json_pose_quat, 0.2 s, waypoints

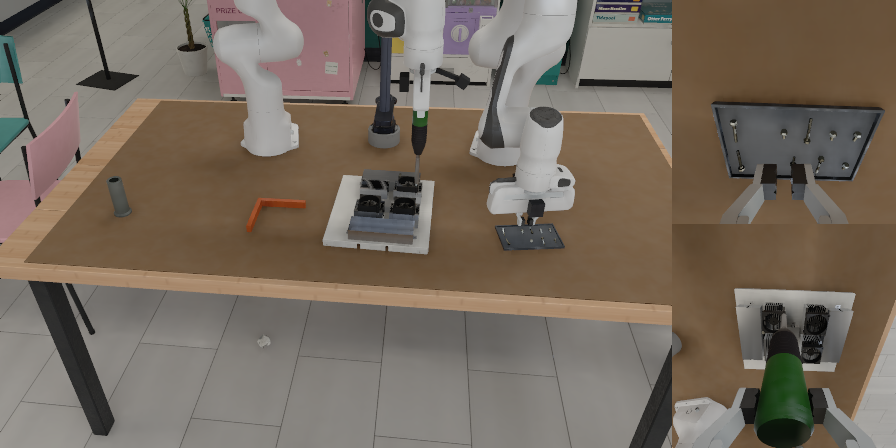R 385 111 301, -1 2 -100, 100 -1 -1, 37. L 470 382 49, 0 0 -100, -19 98 0, 11. Camera 1746 107 939, -80 -12 -59, -13 99 -3
{"right": {"position": [0.385, 0.111, 0.301], "rotation": [0.008, -0.709, -0.705, -0.004], "gripper": 0.037}, "left": {"position": [0.470, 0.382, 0.049], "rotation": [0.002, -0.097, 0.995, -0.001], "gripper": 0.011}}

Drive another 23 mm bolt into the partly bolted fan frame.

{"right": {"position": [0.385, 0.112, 0.302], "rotation": [0.008, -0.708, -0.706, -0.003], "gripper": 0.027}, "left": {"position": [0.470, 0.382, 0.042]}}
